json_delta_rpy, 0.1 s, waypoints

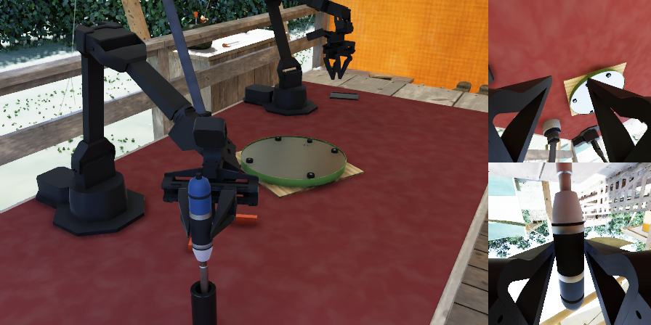R 520 -654 221, 47 -88 -13, 88 47 1, 31. L 296 336 190, 12 -33 -94, 76 -58 30, 44. Camera 879 -1085 589, -50 75 -43, 83 55 0

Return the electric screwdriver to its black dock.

{"right": {"position": {"x": 0.1, "y": 0.1, "z": -35.4}, "rotation": {"roll": -0.2, "pitch": 0.0, "yaw": -0.2}, "grip": 0.40}, "left": {"position": {"x": 0.4, "y": -0.7, "z": -0.7}, "rotation": {"roll": 0.0, "pitch": -0.3, "yaw": 0.0}}}
